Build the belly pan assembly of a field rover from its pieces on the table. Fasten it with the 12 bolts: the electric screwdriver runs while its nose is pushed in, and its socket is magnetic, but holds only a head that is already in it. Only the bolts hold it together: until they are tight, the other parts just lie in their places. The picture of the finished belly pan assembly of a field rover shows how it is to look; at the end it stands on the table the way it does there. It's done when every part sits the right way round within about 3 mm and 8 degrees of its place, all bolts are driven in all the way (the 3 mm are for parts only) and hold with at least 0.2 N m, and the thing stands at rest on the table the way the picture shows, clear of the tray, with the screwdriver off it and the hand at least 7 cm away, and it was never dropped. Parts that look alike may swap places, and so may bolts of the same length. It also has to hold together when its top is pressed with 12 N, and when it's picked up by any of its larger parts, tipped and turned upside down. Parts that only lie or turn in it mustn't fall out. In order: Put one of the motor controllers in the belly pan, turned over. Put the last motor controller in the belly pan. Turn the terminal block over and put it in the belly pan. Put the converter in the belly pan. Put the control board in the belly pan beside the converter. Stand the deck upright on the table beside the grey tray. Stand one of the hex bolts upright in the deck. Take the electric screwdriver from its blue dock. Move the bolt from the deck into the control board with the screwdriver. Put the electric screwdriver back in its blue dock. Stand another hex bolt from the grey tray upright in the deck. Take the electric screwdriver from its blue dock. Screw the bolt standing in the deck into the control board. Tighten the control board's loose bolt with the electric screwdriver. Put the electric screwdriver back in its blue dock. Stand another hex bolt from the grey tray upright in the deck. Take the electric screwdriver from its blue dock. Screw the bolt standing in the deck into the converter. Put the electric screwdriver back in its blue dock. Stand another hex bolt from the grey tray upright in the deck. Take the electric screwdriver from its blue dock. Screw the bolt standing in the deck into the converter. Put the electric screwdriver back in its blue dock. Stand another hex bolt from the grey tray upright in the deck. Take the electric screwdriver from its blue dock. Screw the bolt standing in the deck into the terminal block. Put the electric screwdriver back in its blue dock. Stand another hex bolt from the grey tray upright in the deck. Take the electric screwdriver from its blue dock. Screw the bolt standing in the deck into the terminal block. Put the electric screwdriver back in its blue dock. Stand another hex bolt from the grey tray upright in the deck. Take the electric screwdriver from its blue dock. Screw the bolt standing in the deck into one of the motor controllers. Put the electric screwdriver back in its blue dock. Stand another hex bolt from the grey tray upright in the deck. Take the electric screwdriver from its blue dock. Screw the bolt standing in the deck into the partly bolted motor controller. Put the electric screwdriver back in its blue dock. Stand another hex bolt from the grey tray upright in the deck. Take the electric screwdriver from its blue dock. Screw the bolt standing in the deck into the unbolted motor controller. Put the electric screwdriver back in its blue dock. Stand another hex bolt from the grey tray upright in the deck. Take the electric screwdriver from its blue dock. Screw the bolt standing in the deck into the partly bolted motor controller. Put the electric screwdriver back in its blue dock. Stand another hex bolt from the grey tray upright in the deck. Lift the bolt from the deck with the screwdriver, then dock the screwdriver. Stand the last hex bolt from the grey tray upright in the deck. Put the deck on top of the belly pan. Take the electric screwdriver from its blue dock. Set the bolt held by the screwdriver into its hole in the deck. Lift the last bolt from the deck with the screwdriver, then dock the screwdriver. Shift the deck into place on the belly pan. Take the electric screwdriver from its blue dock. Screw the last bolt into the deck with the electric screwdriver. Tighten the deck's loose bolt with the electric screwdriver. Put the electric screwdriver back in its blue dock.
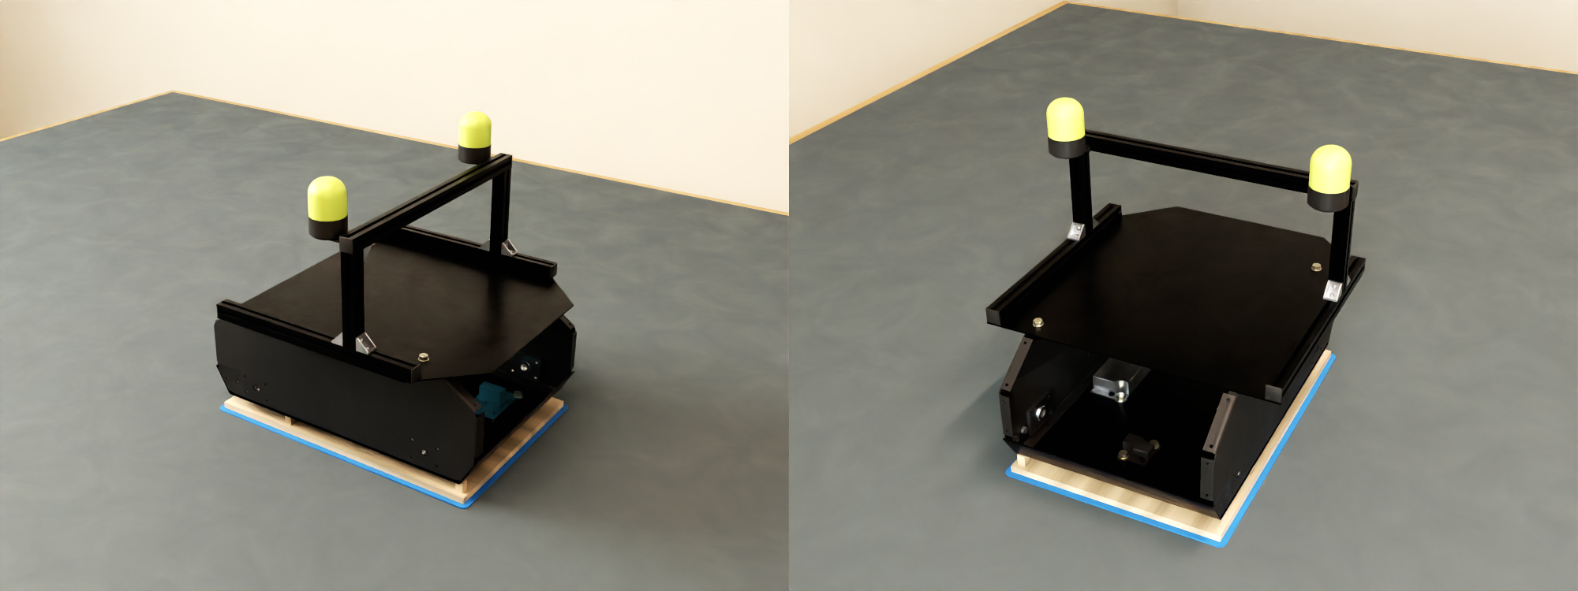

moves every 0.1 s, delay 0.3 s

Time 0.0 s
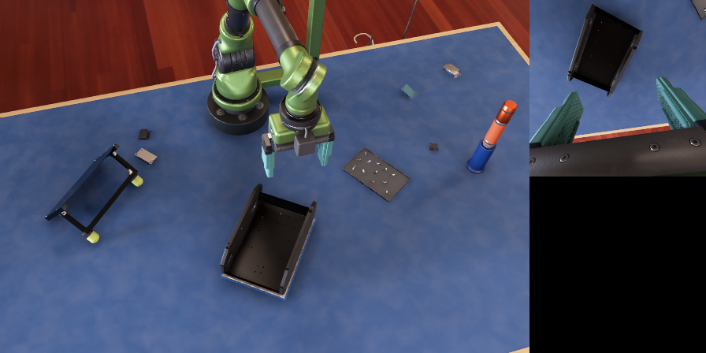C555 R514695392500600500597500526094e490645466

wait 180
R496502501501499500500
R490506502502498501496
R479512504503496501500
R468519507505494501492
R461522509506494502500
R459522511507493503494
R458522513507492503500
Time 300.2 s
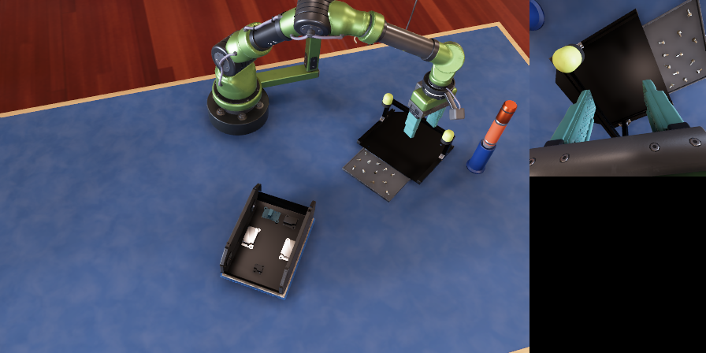C555 R594746456498600499411498455062e524661460

R468513480500529500500
R470512482500527500506
R477509486500520499500
R484506491500513500500
R492503495500506500500
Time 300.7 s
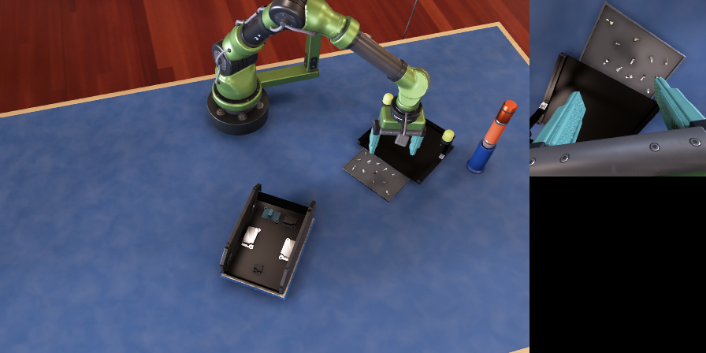C555 R576753445499600500400499509094e512655458

hold
hold
hold
hold
hold
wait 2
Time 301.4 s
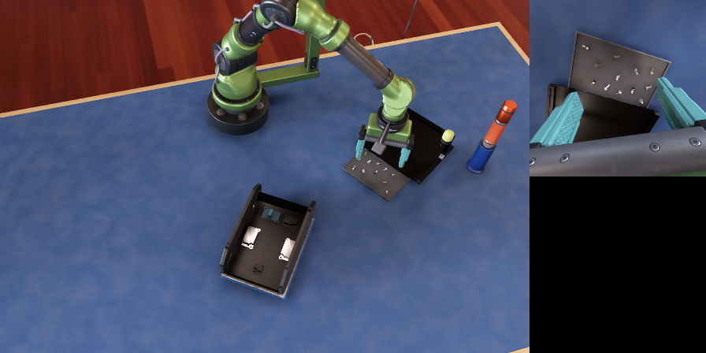C555 R571755441500600500403500526094e509653458

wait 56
R500500500500500500494
R502501499500494500500
R503502497500487500482e500505491
R504505494500477500500
R506507492500468500469
R507508491500464500500
R507509491500464500482
R507508491500463500500
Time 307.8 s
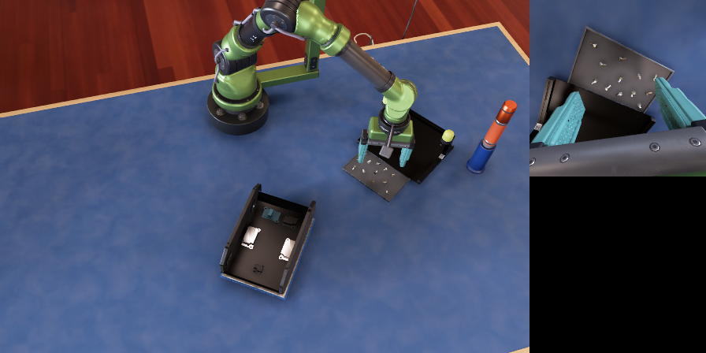C555 R572756440500600500400500506083e509655455

R507508491500463500487
R507508491500464500500
R507507491500465500494
R506506493500471500500e500513487
R503505496500480500500e492521476
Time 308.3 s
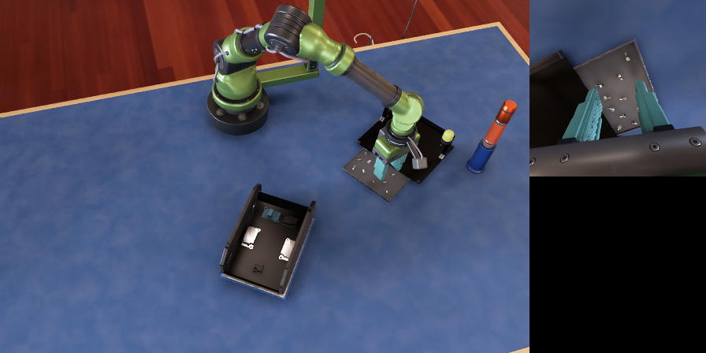C555 R576761435500600500420500440037e511662447

R502502497500490499500e489519477
hold
hold
hold
hold
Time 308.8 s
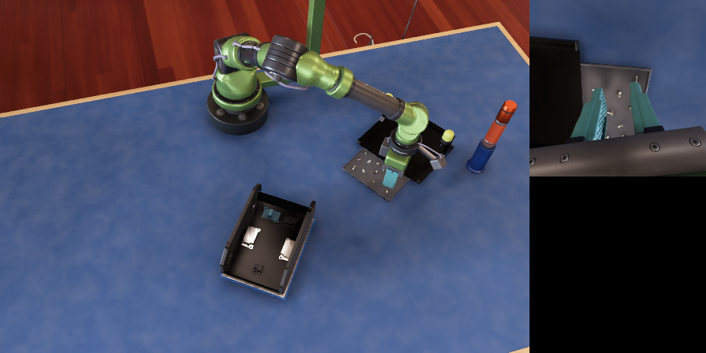C555 R578763432500600500454500411031e509671437

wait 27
R500500500500500500492
hold
hold
hold
R500500500500500500492
hold
hold
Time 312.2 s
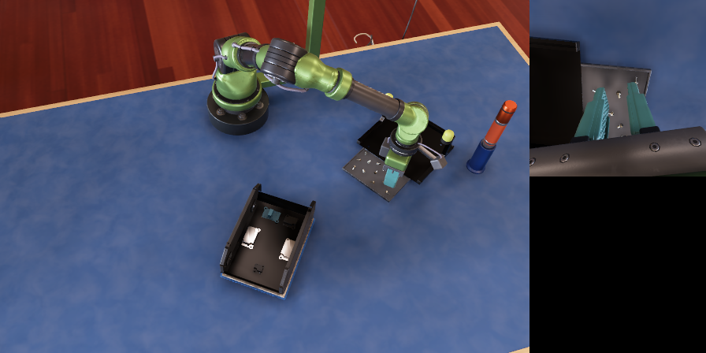C555 R578763432500600500454500411023e509671437

R500502500500501500500
R500505500500503500500
R500508500500504500500
R500510499500504500503
R500510500500503500500
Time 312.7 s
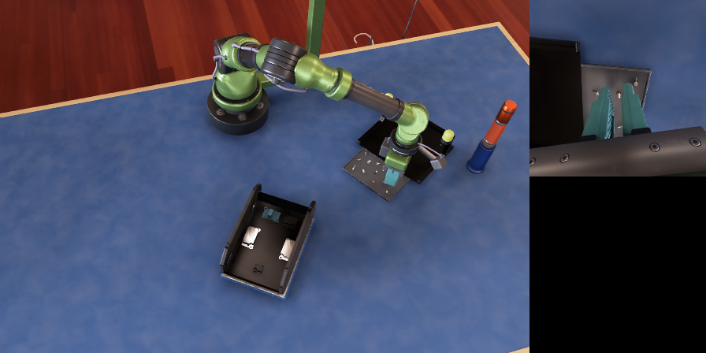C555 R578764432500600500454500411015e509671437

R500509500
R500506500
R500503500500500500494
hold
hold
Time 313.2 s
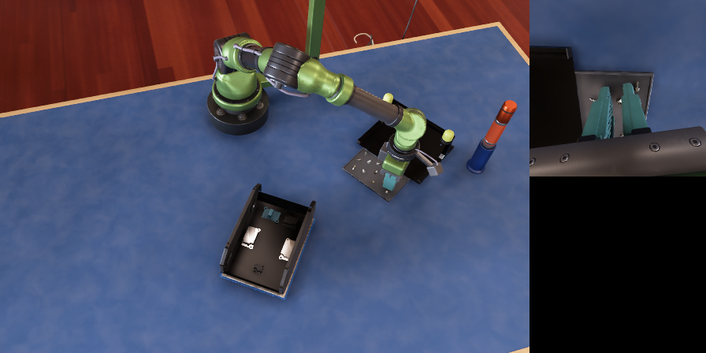C555 R578768431500600500449500414016e510674436

R500500500500500500495
hold
R500500500500500500497
hold
hold
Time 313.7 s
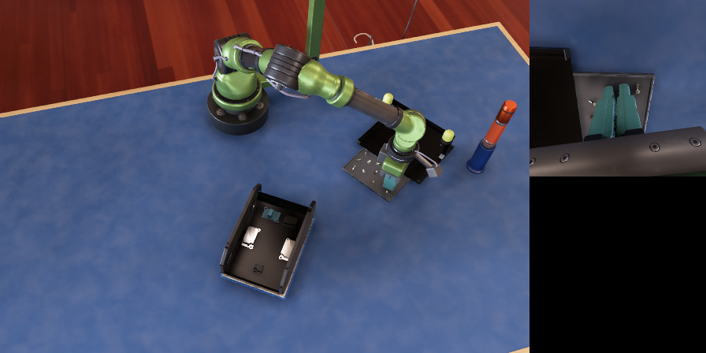C555 R578769431500600500449500414007e510674436

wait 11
R500496500
R500491500499502500500
R500487501498508499500
R499485503498517497500
R499485504496527495500
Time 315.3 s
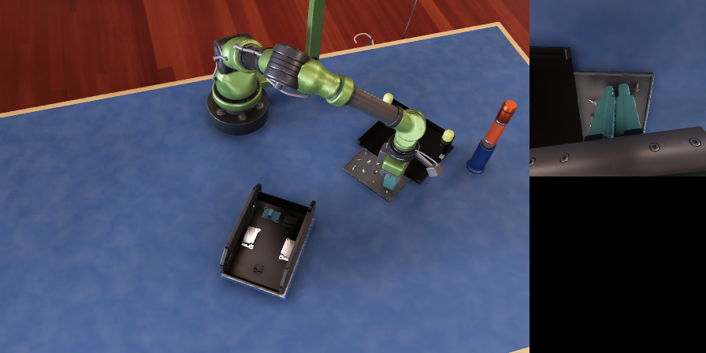C555 R578768431500600500448500414006e510674436

R498488505494535494500e495481515
R497491505492540495500
R496492505491542496500
R495493506491542497500
R495494506490542499500
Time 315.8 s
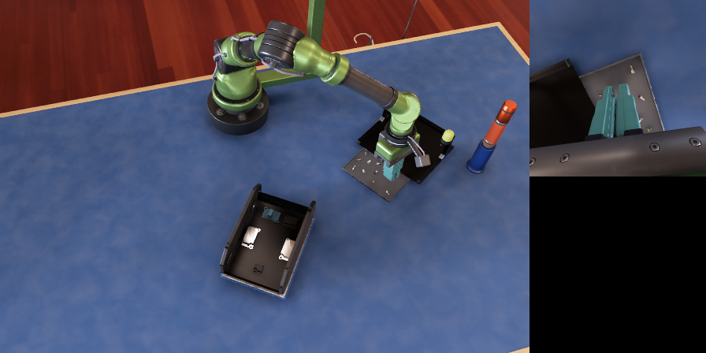C555 R577761433506599490415500447006e507665442

R494495506490542501500
R493495506490542502500
R492496507491542503500e520505511
R491497508491542505500
R491498508492542506500
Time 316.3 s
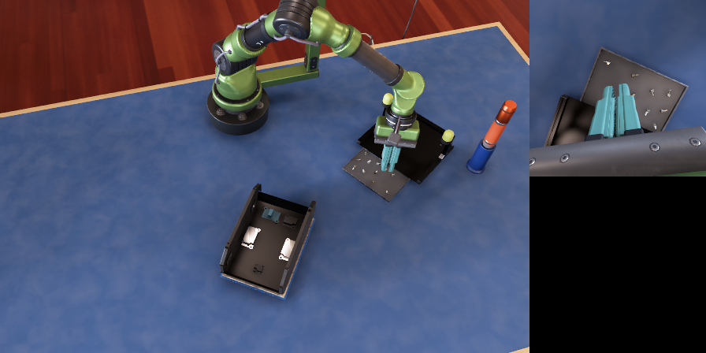C555 R575758436495596473401499516006e514658455

R492498510493542507500
R492499512495541509500
R492499513496541509500
R493499513497542509500
R494499514499542510500
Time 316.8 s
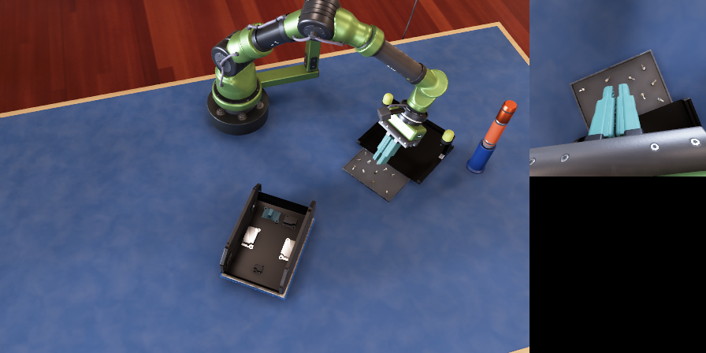C555 R570756441459588477450500587006e526663460

R494500514501541510500e507520485
R495501515503541510500
R496501515504541509500
R498501515505541508500
R499502515507542507500
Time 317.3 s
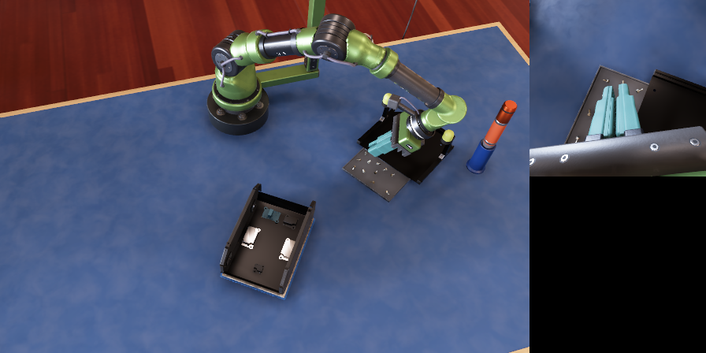C555 R566756449440578517528500596006e534674457

R500503514508542507500
R502503511507535505500
R502502508505527502500
R502502507505522501500
R503502506505521501500
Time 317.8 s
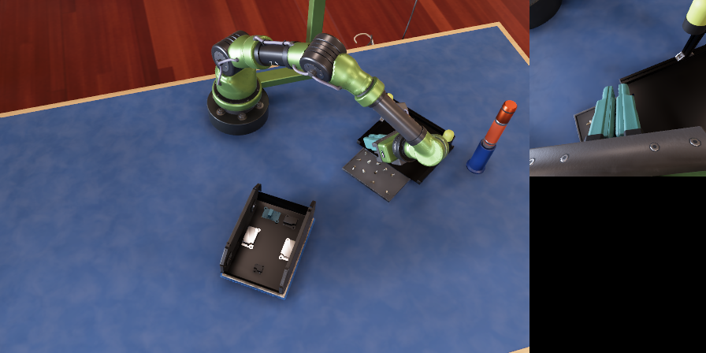C555 R566757457463565567588500548006e529678446

R502503505505521501500
R502503505505520500500
R502503505505520500500
R502503504504521500500
R502503504504520499500
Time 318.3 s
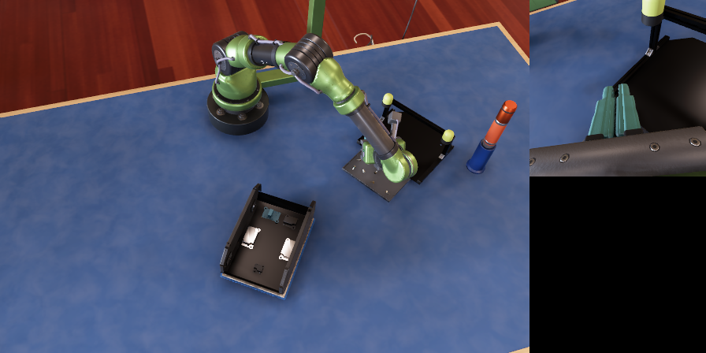C555 R567758461494557582600500508006e521674442

R502503503504519499500
R502504502504519499500
R502503502504518498500
R502503502504517498500
R502503502504516499500
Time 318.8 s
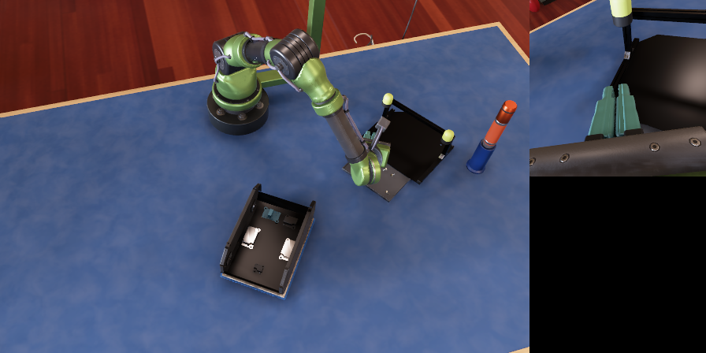C555 R568760463526549583595500470006e514670441

R502502501502510499500
R501501500500504499500
hold
hold
hold
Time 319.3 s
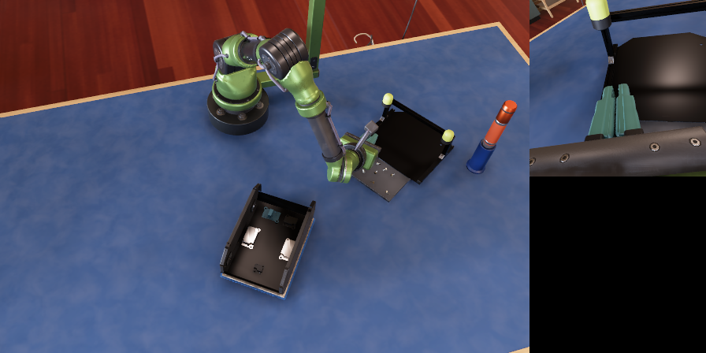C555 R569761464548544576584500446006e508669439

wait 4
R500503500
R499505500
R499505500
R499504500
R500503500
R500502499
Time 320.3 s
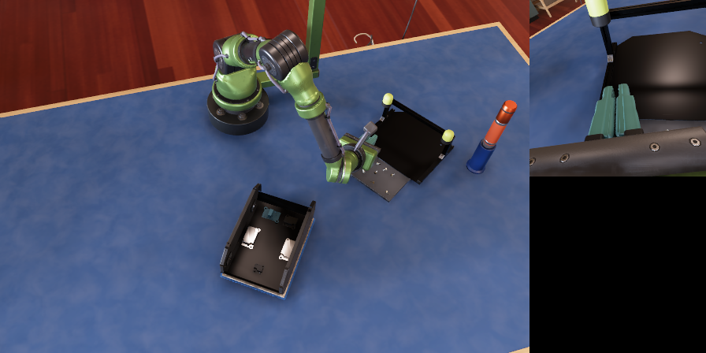C555 R569763464549544575584500446006e509669439

R500501500
R500501500
R500501500
R500502500
R500502500
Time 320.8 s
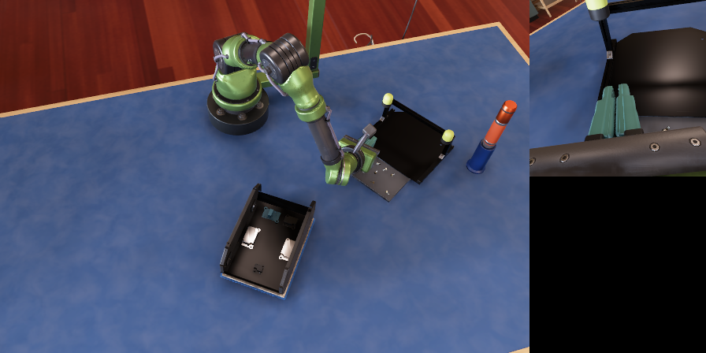C555 R569764464549544575584500446006e509670438

hold
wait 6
R501499500
R501499501
hold
R500500501
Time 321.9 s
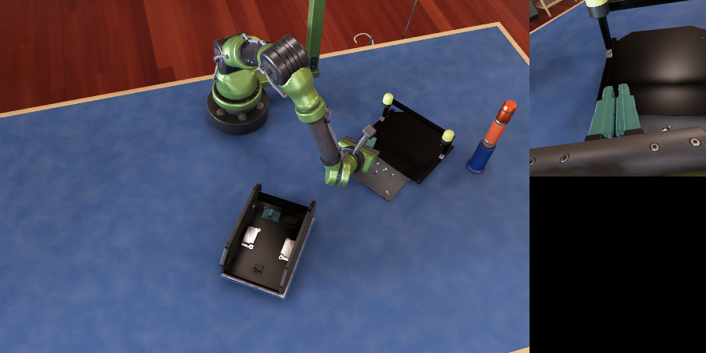C555 R569765464549544575584500446006e509671438

hold
R499500500
R499501499
R500501498
hold
R500500499
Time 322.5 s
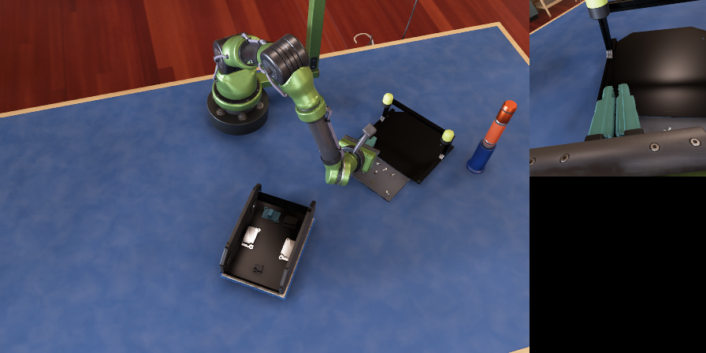C555 R569765464549544575584500446006e509671438

hold
R501500500
hold
R501500501
hold
R500500501
hold
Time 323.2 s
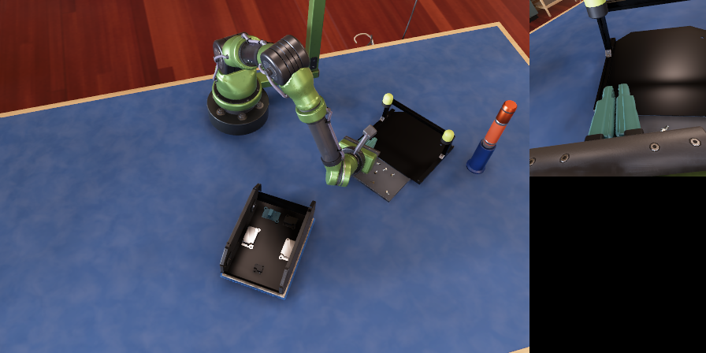C555 R569765463549544575584500446006e509671437

R499501500
hold
R499501500
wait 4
R500500500500500500505
hold
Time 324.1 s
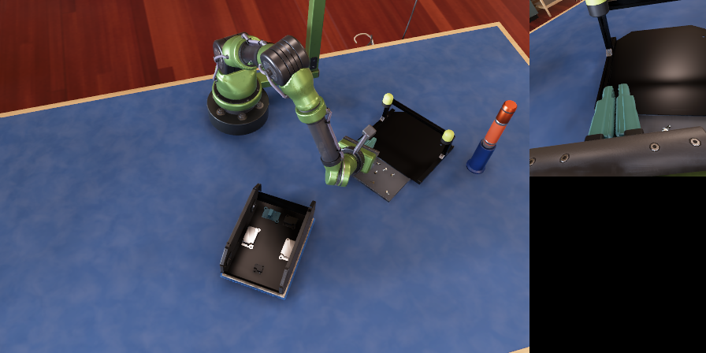C555 R569765464549544575584500446006e509671437

hold
hold
R500499500
R500496500
R500493500
R500490500
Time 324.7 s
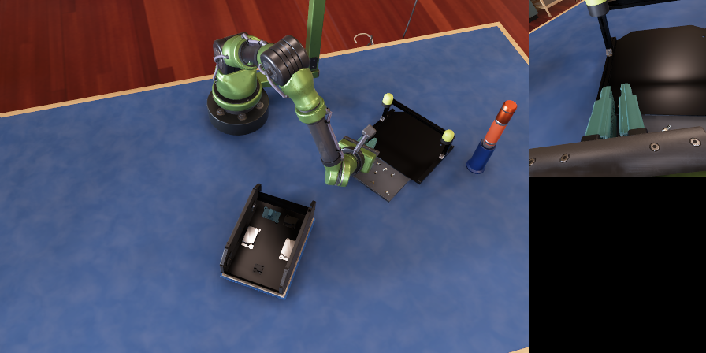C555 R569765464549544575584500446011e509671437

R500488500501500500509
R500489500
R501493500500500500523
R500496500
R500498500
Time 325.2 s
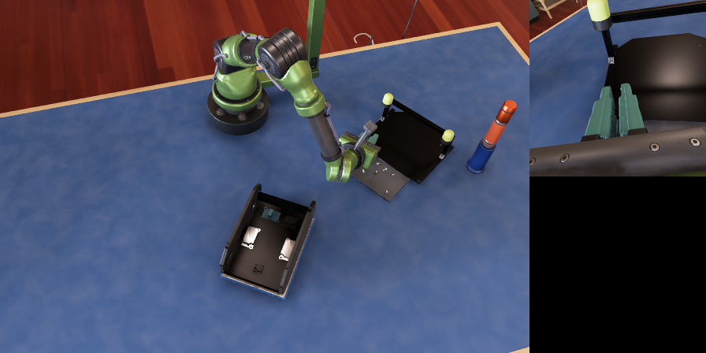C555 R569760464549543576584500446011e508668439

hold
hold
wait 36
R500496500499499500500
R500490501499498501500
R500481502497495502504
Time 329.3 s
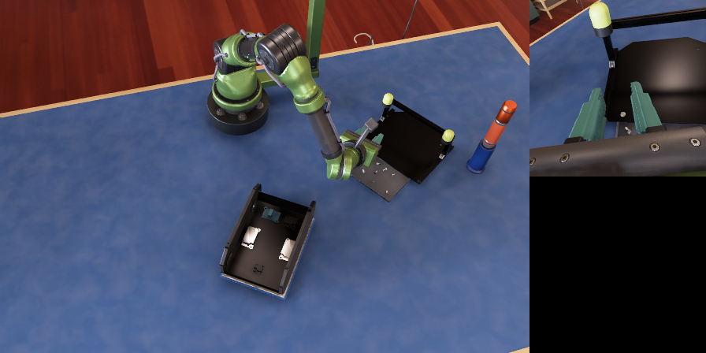C555 R569759464549544576584500446034e507667440

R499471503494492503500
R500463504492488504500
R501459504489485505500
R503457503487482505500
R505457501486481505500
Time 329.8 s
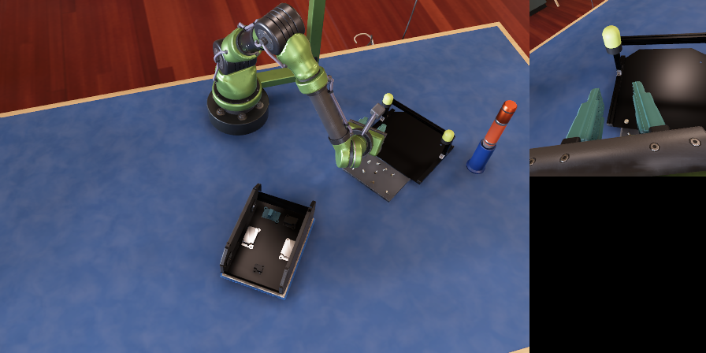C555 R569751464542549576588500452038e506660447

R507458499485479504500
R510461498483478502504
R515465496482477501503
R519468493481476500500
R523472491481475497503
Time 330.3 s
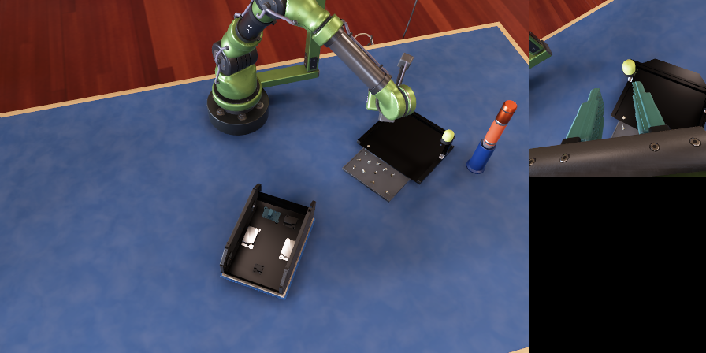C555 R571725465508573568599500489038e506651461

R526476490481475495500
R529479490481475494504
R531481489482475492500
R534483489483475490506
R537486488484476489500
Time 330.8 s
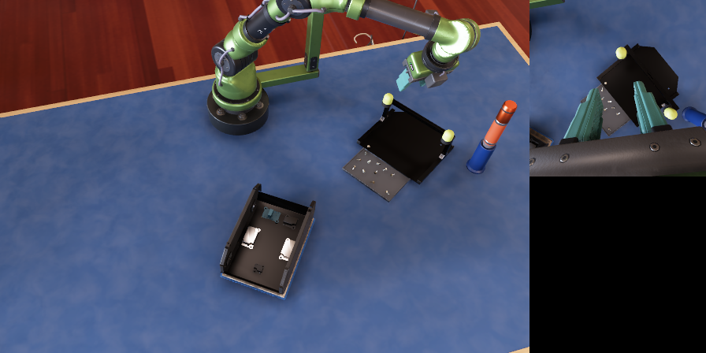C555 R584709461487593535594500535041e516653465

R541491488485476488500
R544497488486476486500
R546502488488477485503
R548506487490478485500
R547510488491480485500
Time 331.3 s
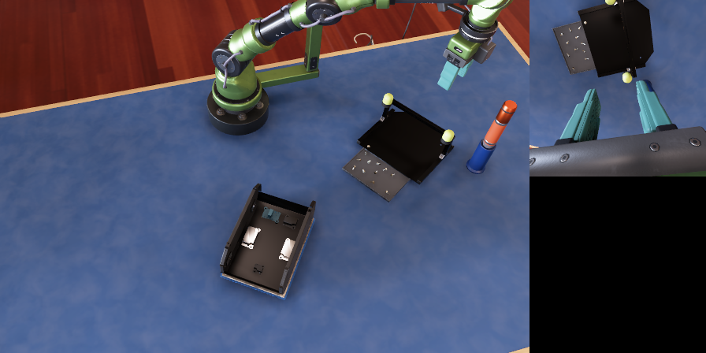C555 R604701455499600502568500574047e530661470

R543514489493482486500
R536513492496486489500
R526509494498490492500
R515505497499494495505
R506502498499498497500
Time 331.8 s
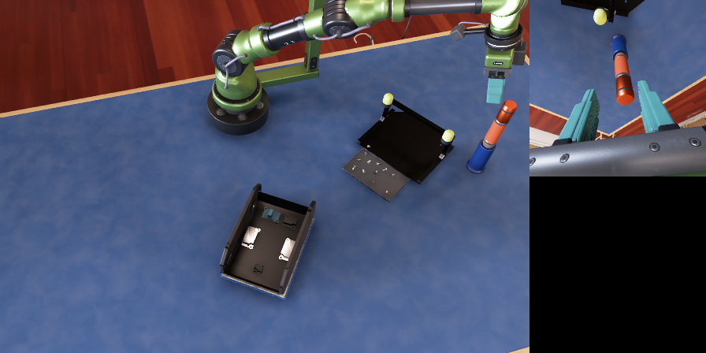C555 R626705449524597490538500593050e539671470

R502500499
hold
R500500500500500500497
hold
hold
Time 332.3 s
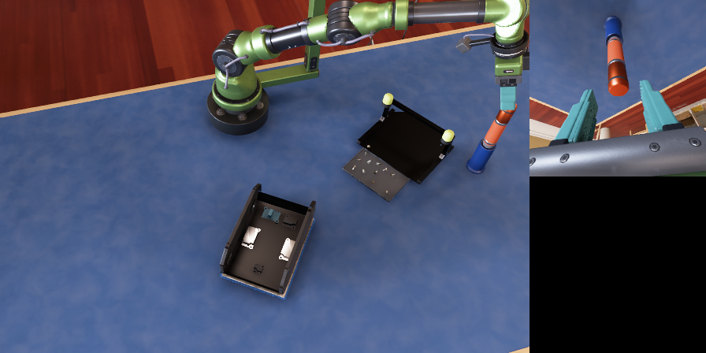C555 R633708448533594490529500596055e541674469

R500500500500500500507
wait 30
R501501500
R503510499
R506521498
R510530497
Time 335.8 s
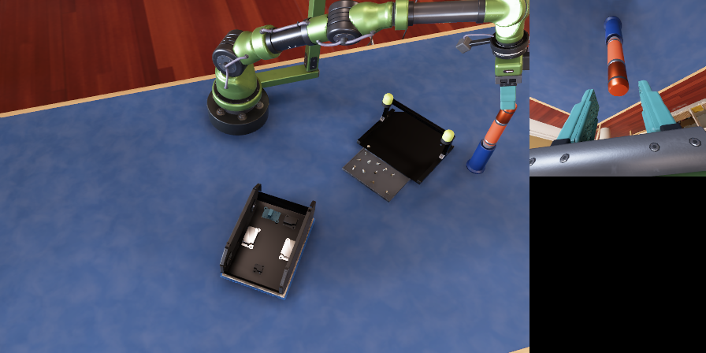C555 R633708448533594490529500596052e541674469

R512536497
R510533497
R506527497
R503519499
R501513500
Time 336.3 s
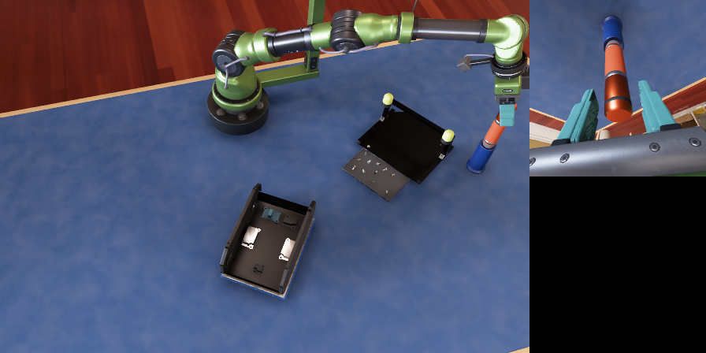C555 R638722446532594490529500596052e544679468

hold
hold
R500500500
R500500500500500500460
R500500500500500500460
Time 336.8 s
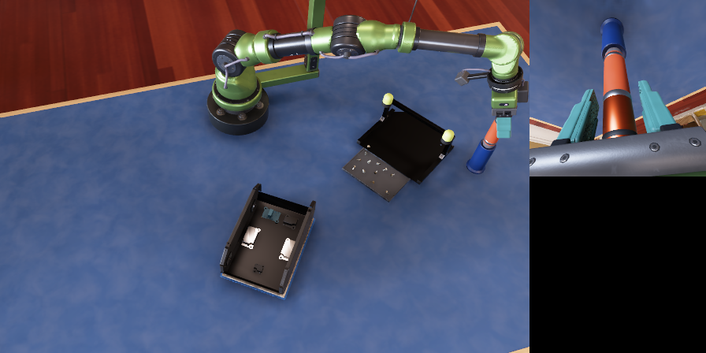C555 R639730446533594490529500596052e544681466

R500500500500500500460
hold
hold
R500500500500500500462
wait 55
R500499500
R500496500
R500492500
R500486500
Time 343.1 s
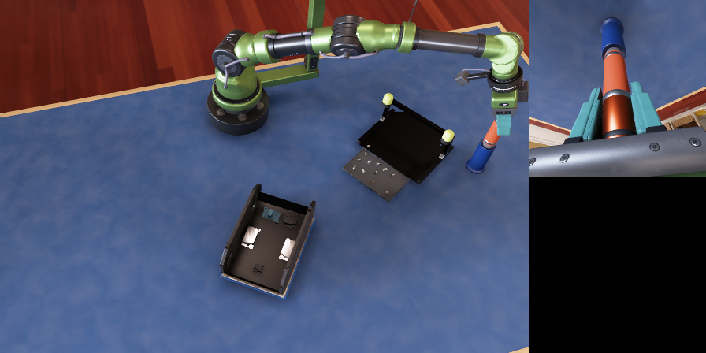C555 R639730446533594490529500596034e544681466

R500480500499500499500
R498476501499500497500
R495473501499500496500
R493472501498500495500
R493471501498500495500
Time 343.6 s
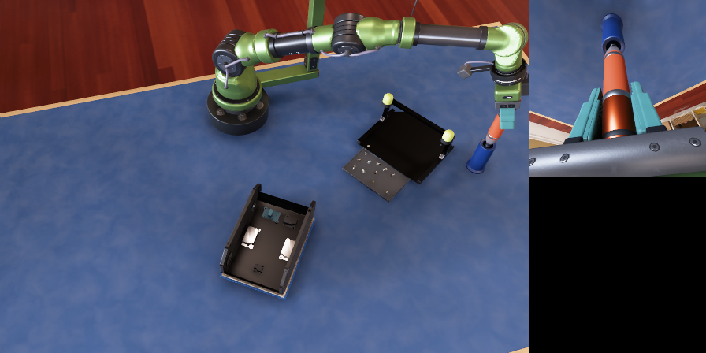C555 R639723446534594489529501596034e545681467

R493470503
R491471505500501498500e487485500
R485478512500501497500
R477487518499501496500
R470495523500502496500
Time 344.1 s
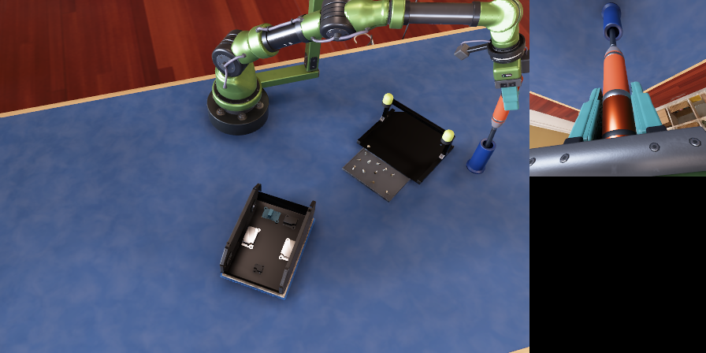C555 R635708447540591487529501596034e537670468

R465500526500502496500
R462503526500502496500
R461503522500502497500
R462502510499502498500
R463501498499502499500
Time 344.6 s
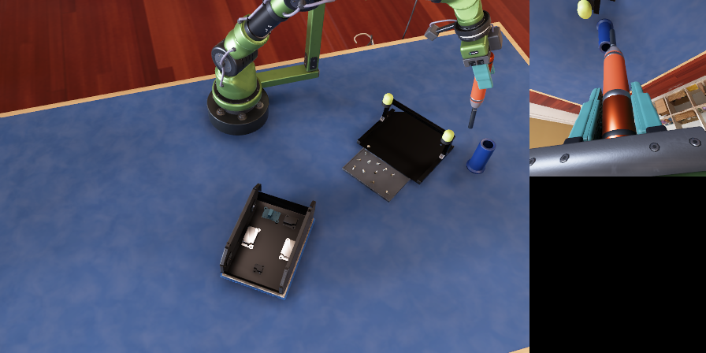C555 R620704459548587485532499595034e518653470

R463501488
R463503484501500502500
R460508489502500504500
R457512497501500506500
R455514502501500507500
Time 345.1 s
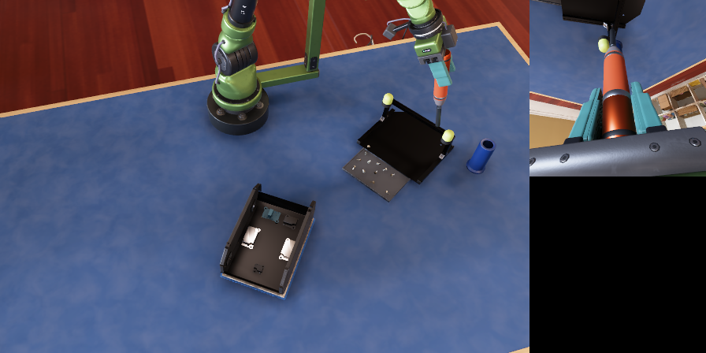C555 R602705460550585483535499594034e497642480

R454516503502500507500
R454517504502499507500
R455518505502499507500
R462518505501500506500
R472517503501500505500
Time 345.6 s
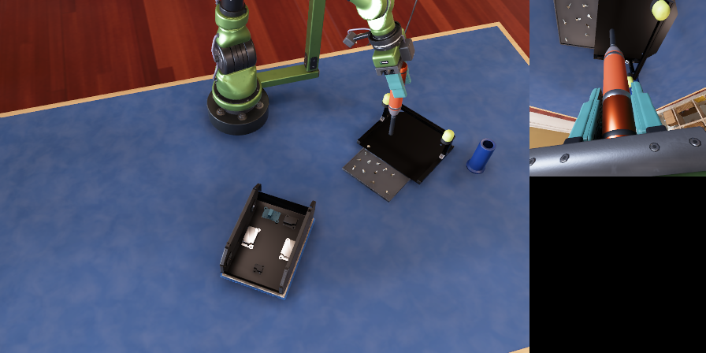C555 R575713458540590486535499594034e485639496

R484514501
R493509501500500502500
R497504501
R499500500
hold
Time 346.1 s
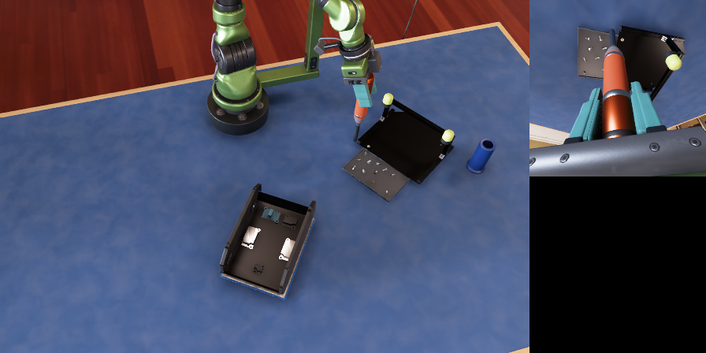C555 R560722460533593487535500594034e480640506

hold
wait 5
R502500500
R508502501
R515504501
R519506501
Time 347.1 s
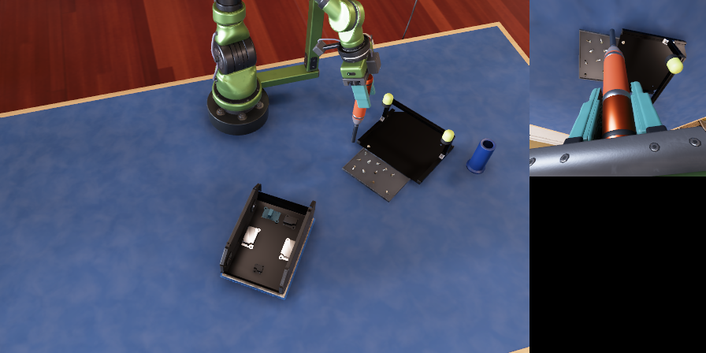C555 R560723460532594487535501594034e480640506

R521506502
R519506502
R514506501
R506505501
R501503501
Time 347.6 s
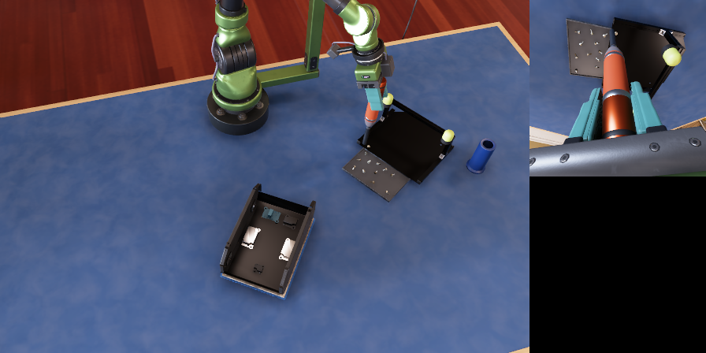C555 R569726461532594487535501594034e485639497

R499503500
R500503500
R500503500
R499503500
R499504500
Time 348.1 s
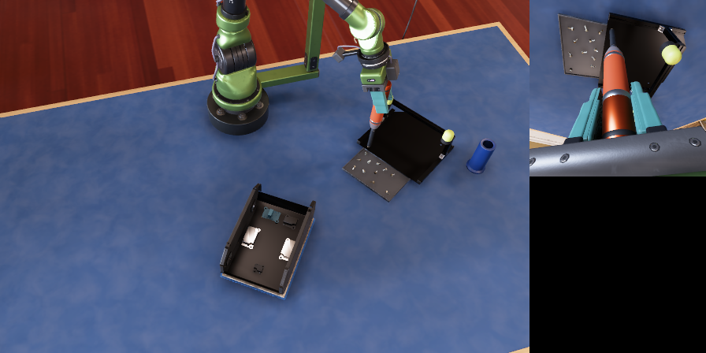C555 R571728461532594487535501594034e487639492

R499504499
hold
R499503499
R500503501501500500500
R501503502
